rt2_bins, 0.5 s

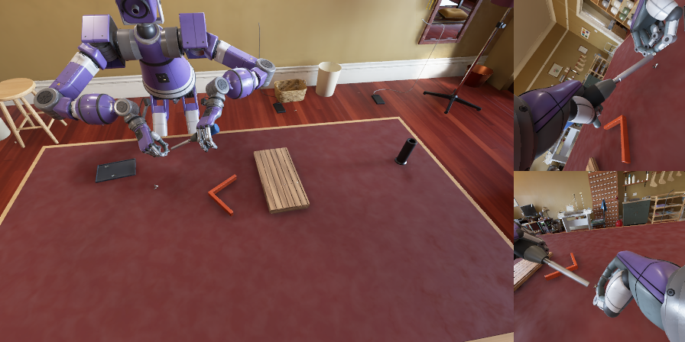R 510 43 90, 8 66 -74, 99 -10 2, 0, tips 18 41 106, 19 54 107, 6 45 63, -10 43 56. L 554 214 142, 51 16 -85, -73 60 -33, 0, tips 19 -67 115, 21 -74 125, 5 -43 122, -13 -61 121. Base. Camera 1299 254 789, -67 12 -73, 16 99 2

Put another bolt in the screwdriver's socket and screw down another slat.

0 127 136 132 128 128 128 255 129 127 128 128 128 128 128 128 128 128 128 128 128 128 128 128 128 128 255 128 128 128 128 128 128 128 129 127 128 128 128 128 128 128
